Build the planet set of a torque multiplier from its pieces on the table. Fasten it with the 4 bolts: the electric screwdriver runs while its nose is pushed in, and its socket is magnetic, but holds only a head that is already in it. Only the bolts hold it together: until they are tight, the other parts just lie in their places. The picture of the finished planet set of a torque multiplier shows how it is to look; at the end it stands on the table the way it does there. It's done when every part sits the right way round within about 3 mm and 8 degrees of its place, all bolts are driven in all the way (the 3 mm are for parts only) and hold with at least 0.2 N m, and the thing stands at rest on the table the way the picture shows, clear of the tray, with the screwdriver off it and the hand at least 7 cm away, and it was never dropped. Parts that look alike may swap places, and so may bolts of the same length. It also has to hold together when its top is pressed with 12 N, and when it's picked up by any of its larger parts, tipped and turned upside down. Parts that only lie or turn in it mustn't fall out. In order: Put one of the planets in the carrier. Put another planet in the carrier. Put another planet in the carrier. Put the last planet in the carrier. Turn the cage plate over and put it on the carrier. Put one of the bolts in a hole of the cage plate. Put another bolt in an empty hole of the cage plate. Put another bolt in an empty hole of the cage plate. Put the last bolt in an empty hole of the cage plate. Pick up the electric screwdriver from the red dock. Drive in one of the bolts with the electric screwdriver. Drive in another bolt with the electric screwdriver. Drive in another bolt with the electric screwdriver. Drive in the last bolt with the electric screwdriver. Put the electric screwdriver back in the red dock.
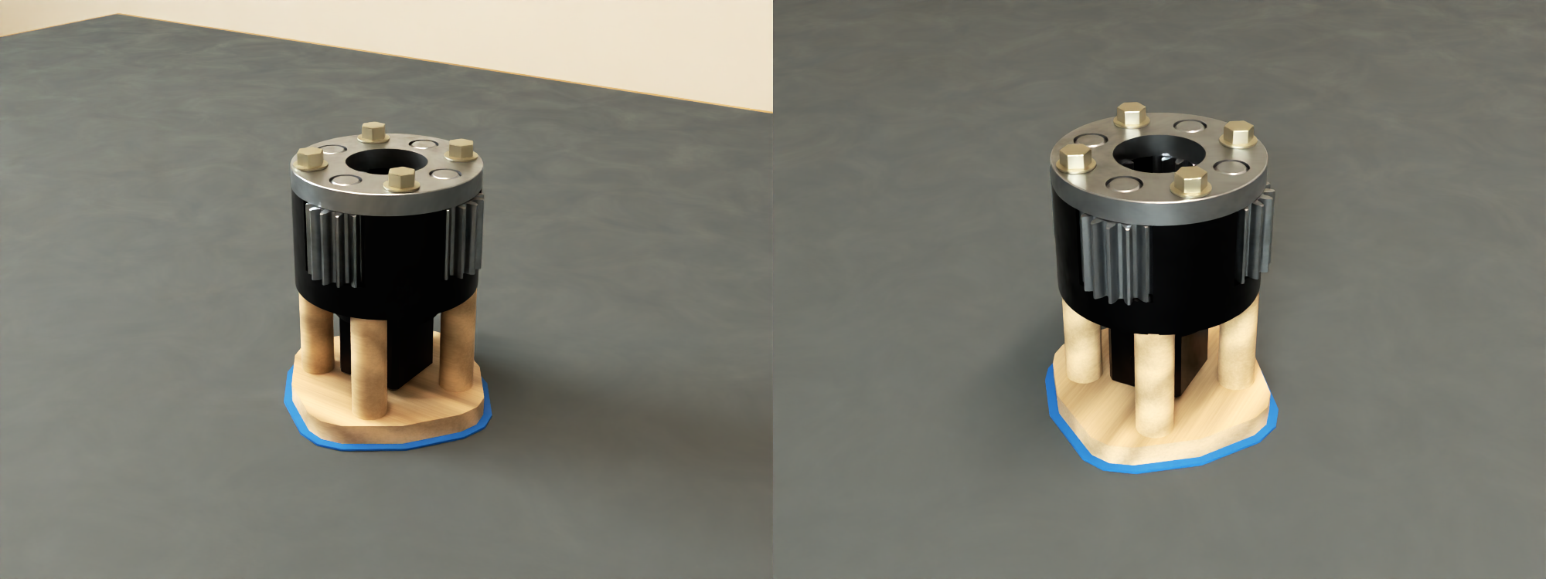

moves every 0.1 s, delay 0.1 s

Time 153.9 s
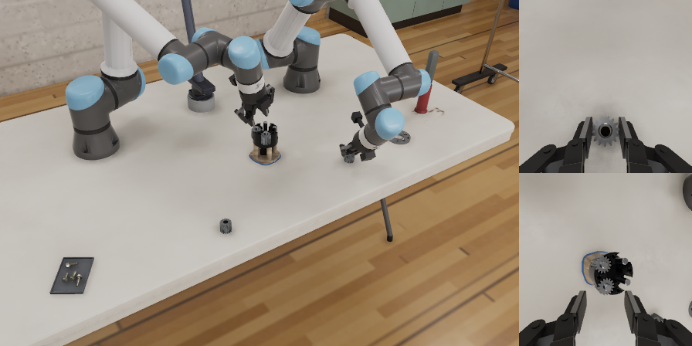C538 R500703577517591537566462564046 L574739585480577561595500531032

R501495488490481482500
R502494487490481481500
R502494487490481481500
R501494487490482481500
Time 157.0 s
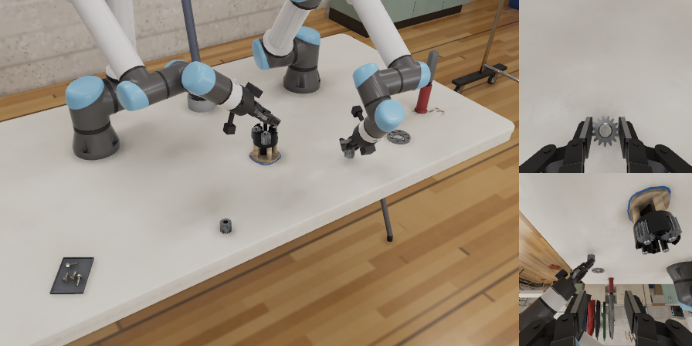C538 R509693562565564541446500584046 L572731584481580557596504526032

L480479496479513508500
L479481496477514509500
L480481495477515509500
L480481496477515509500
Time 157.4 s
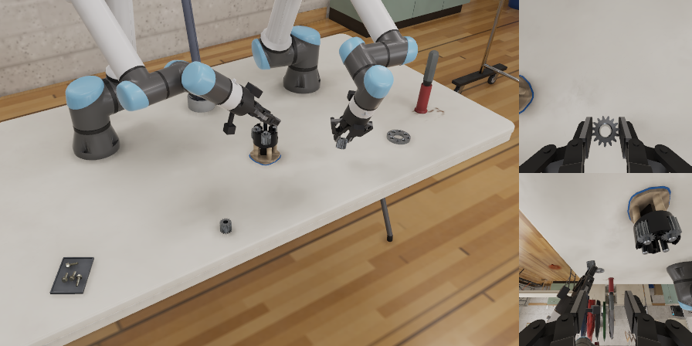C538 R509693562565564541446500584046 L564722582481593533598520502032

L479481496477515509500
L479481496476515509500
L479481496477514509500
L478480496477514510500
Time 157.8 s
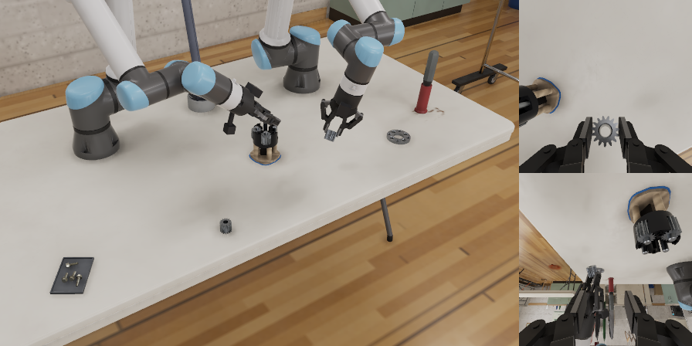C538 R509693562565564541446500584046 L555714580474596504592526471032

L479481496477515510500
L479482497476515510500
L478481497476515510500
L478481496477515510500
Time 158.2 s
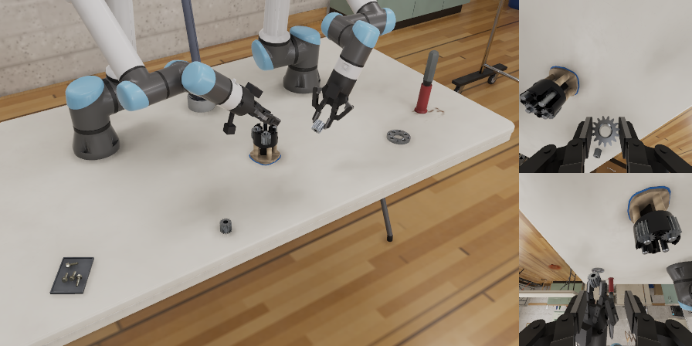C538 R509693562565564541446500584046 L545705579460589479579522442032

L478480496477515510500
L478481496478514510500
L476482494479513509500
L473486490484510507500
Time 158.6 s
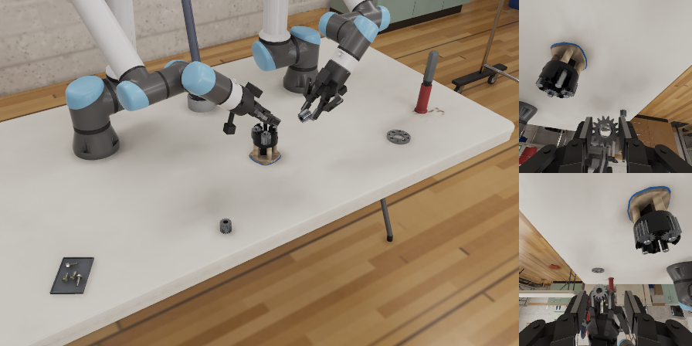C538 R509693562565564541446500584046 L537698577445575463564509423032

L474491489490507505500
L481496490495503503500
L488499493
L495500497
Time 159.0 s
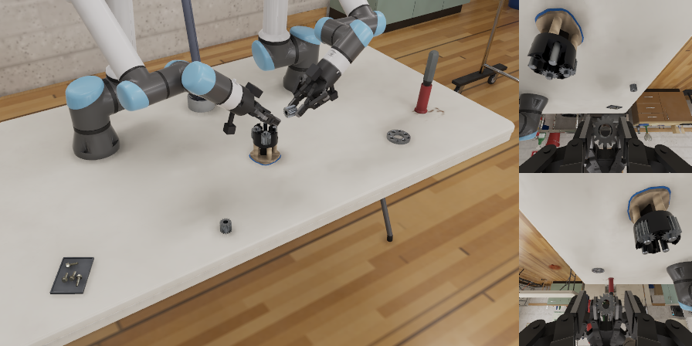C538 R510693562565564541446500584046 L526693572436564458554499416032

hold
hold
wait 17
R502500501
R505500503
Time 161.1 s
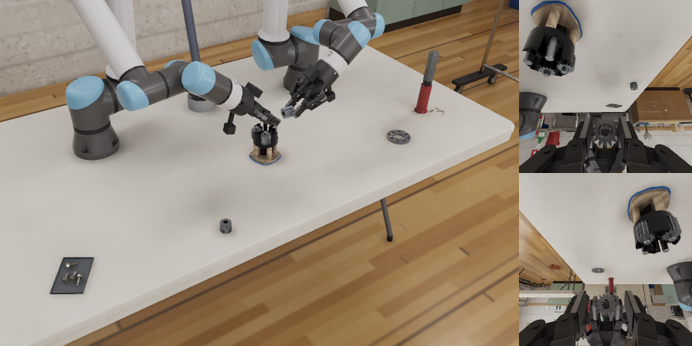C538 R510693562565564541446500584046 L525693572436564458555499416032

R510500506
R514499509
R515499510
R512500508
